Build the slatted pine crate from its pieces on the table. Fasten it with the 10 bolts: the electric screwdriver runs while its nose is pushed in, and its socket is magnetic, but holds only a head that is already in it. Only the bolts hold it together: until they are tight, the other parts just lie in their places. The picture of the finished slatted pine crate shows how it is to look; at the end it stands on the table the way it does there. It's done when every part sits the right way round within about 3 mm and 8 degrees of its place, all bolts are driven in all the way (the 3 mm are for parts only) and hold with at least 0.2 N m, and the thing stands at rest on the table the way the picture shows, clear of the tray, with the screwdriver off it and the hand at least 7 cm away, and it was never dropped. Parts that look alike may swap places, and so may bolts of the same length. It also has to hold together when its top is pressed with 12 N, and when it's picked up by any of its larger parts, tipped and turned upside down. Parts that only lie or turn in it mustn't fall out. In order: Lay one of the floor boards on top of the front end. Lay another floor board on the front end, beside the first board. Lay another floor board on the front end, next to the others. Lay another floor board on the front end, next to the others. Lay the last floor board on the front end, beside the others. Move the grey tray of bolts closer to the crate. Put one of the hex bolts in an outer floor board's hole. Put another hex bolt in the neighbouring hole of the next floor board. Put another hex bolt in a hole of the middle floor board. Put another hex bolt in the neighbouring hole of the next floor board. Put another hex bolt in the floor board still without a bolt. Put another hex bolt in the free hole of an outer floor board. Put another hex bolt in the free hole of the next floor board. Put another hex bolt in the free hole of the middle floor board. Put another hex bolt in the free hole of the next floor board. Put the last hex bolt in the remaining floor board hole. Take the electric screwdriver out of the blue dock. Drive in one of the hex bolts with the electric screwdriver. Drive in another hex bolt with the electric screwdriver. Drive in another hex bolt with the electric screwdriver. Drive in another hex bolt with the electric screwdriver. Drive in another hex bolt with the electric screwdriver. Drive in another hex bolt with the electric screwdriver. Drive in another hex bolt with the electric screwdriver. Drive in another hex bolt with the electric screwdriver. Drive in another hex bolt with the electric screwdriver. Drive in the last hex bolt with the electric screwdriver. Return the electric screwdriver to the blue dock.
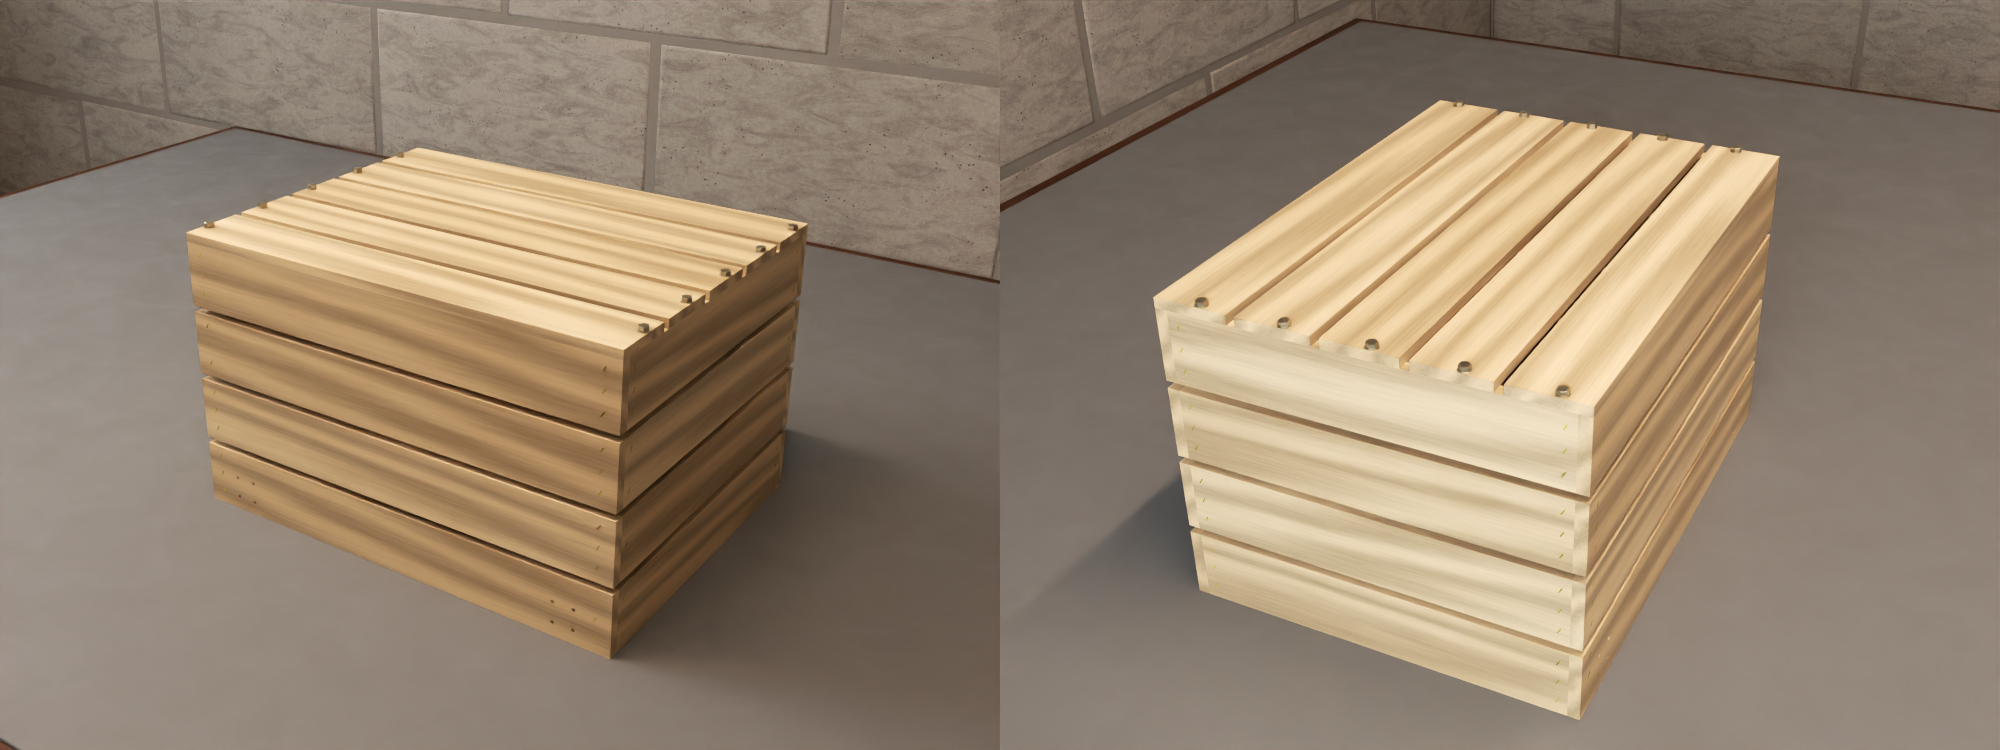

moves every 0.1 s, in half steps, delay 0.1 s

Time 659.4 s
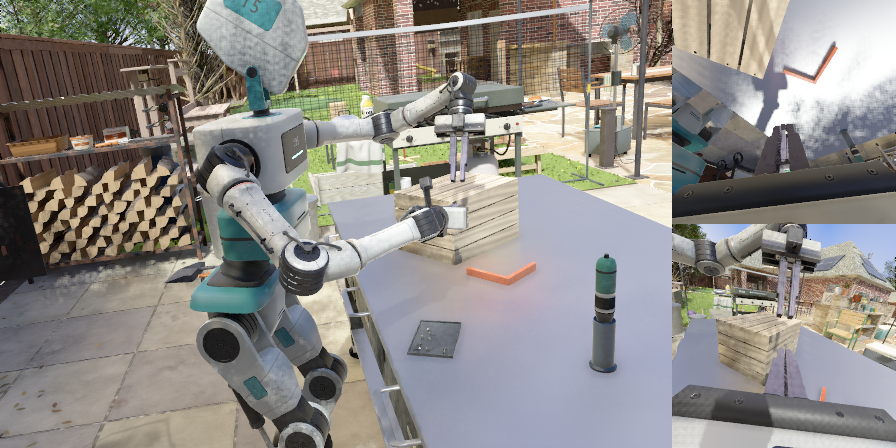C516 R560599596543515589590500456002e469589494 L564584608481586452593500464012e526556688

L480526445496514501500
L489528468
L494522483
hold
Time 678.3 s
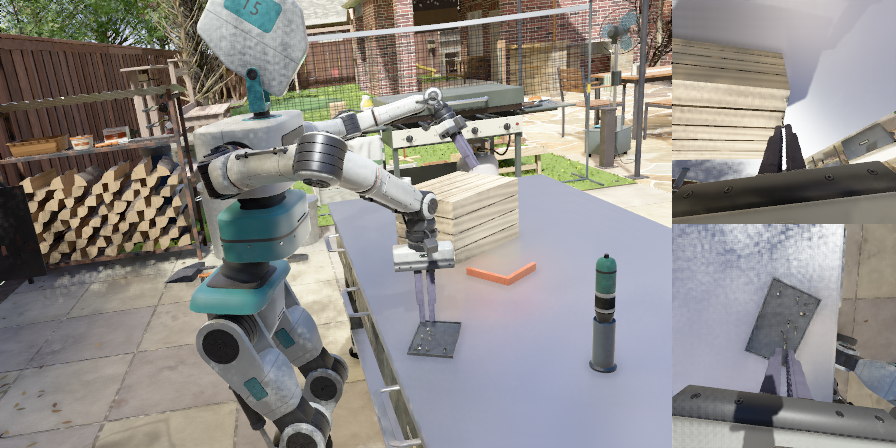C516 R529645539501600500400501506009e482540494 L600598708543585471558499582006e498557728

L500512500
L500510500
L500510500
L500510500
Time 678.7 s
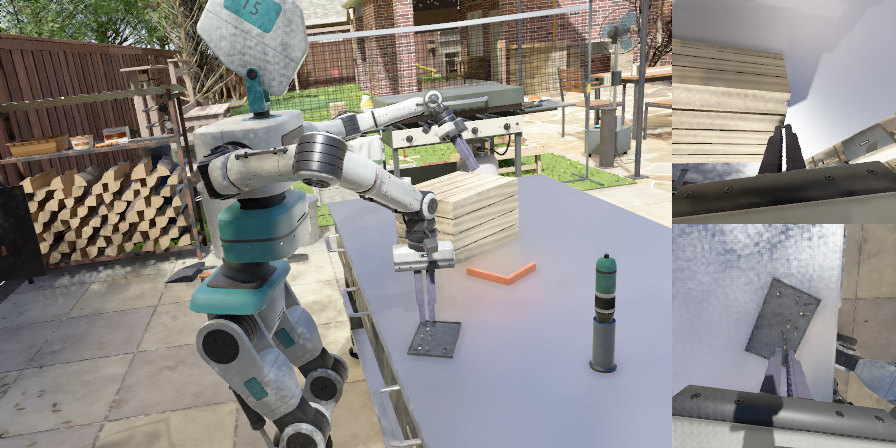C516 R529645539501600500400501506009e482540494 L600600708543585470558499582006e497557728

L500510500
L502510500
L502512498
L500514498
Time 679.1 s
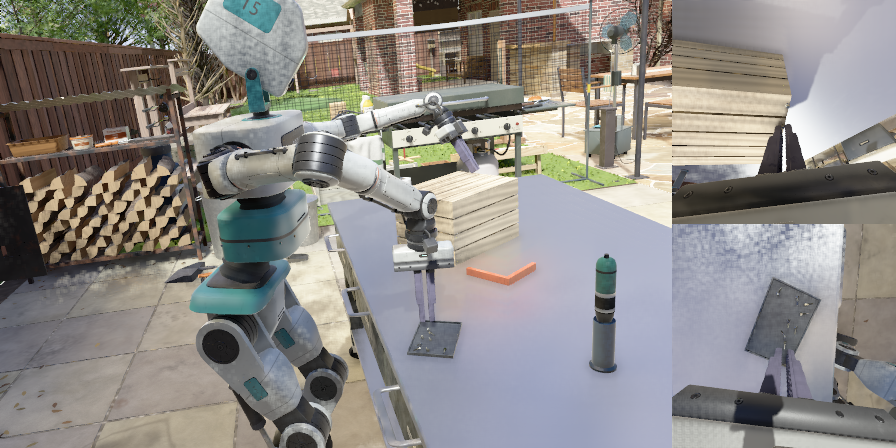C516 R529644538501600500400501506009e482540494 L600601708544585470558499582006e497558728

hold
L500514500
hold
hold
L502514500
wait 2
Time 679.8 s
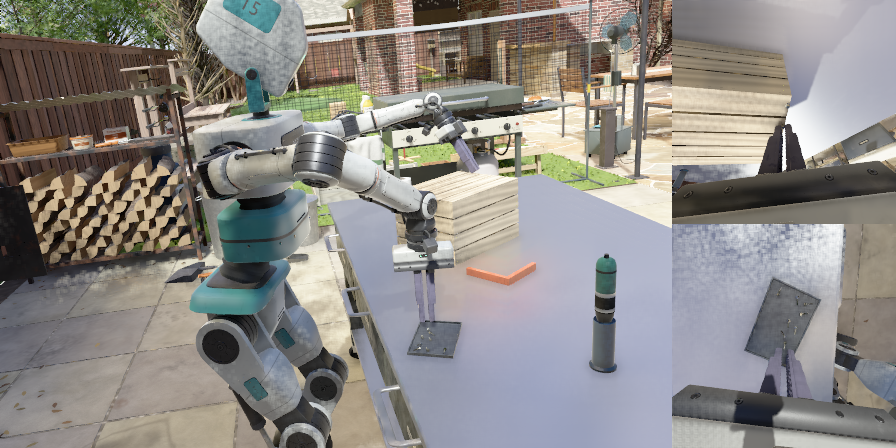C516 R529645538501600500400501506009e482540494 L600601708544585470558499582006e497558728

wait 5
Le503520495
hold
hold
hold
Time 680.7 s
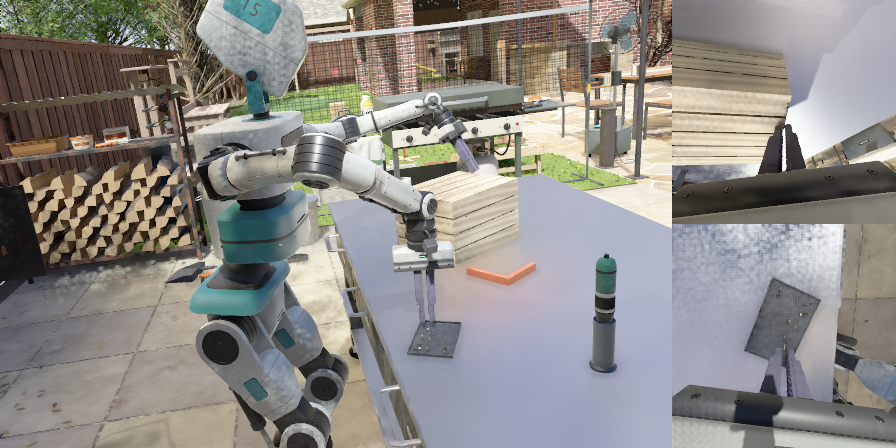C516 R529645538501600500400501506009e482540494 L600601708544585470558499582006e497560728

hold
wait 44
R502506500 L500512500
R500516500 L500510500
R500522502e503520497 L500508500
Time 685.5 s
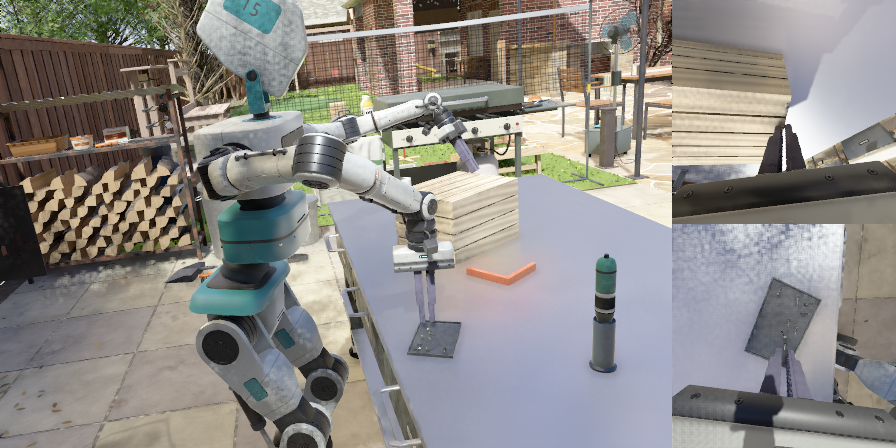C516 R529645538501600500400501507009e482540494 L600601708544585470558499582006e497560728

R500518502 Le502502498
R500514498
R500514500
R502510502
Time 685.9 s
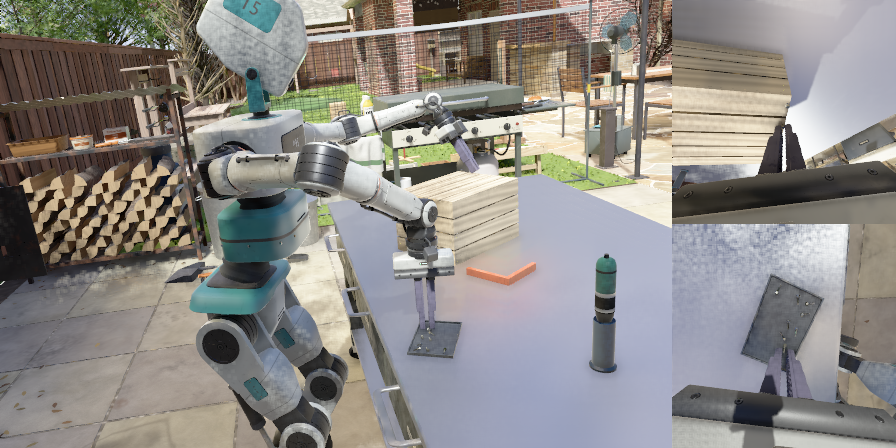C516 R529649538501600500400501507009e483544494 L600601708544585470558499582006e497560728

hold
hold
hold
R502502500500498500491 L500508500500500502514
L500508500500500502506
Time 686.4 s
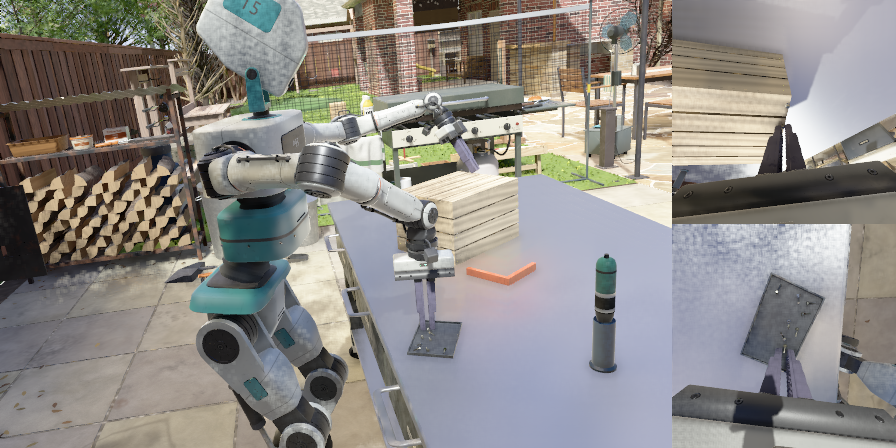C516 R529650539501600500400501506009e483545494 L600601708544585470558499582006e497560728

R502502500500500500500
hold
hold
hold
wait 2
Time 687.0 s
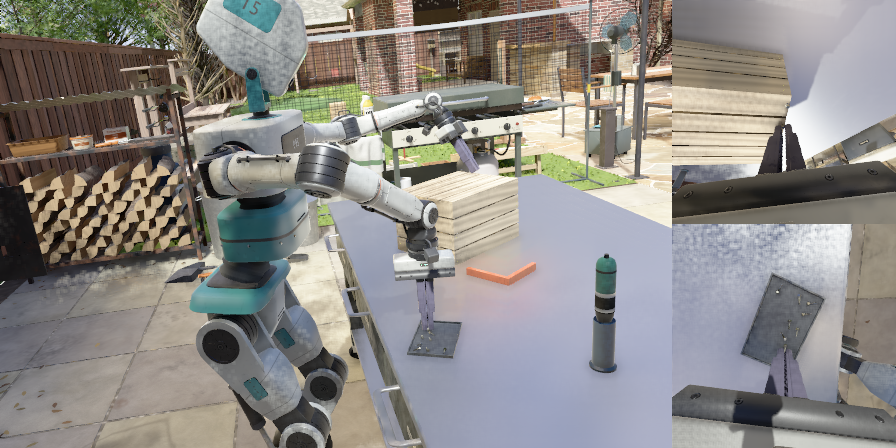C516 R529650539501600500400501506002e483545494 L600601708544585470558499582006e497560728

hold
hold
hold
hold
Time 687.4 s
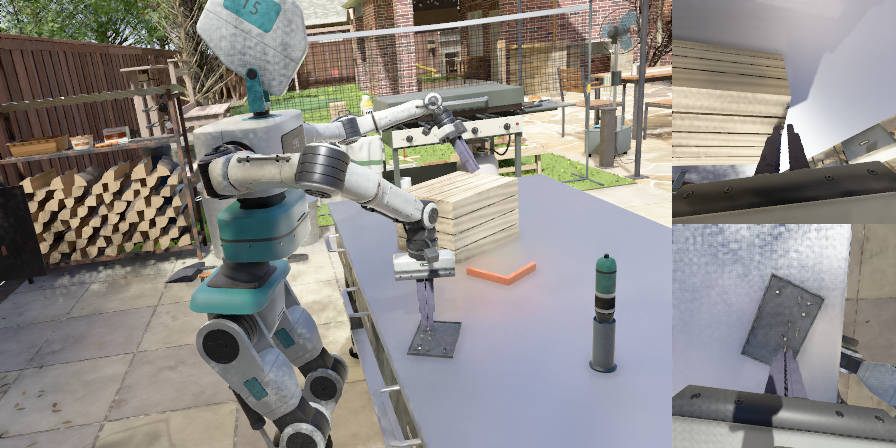C516 R529650539501600500400501506002e483545494 L600601708544585470558499582012e497560728

hold
hold
hold
hold
